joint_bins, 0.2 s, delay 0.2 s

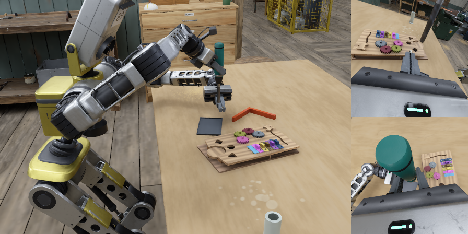R joints 125 5 -96 89 -94 62 -118, 483 132 264, 62 36 -70, 50 -86 0, 33. L joints 46 54 -43 90 -46 61 -70, 497 158 99, 16 -95 -26, -99 -17 2, 2. Torso joints 244. Base. Camera 447 -1137 691, -9 90 -43, 100 8 -4

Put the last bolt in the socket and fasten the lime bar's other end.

127 127 127 128 127 127 129 3 126 125 128 128 129 128 125 1 128 128 128 128
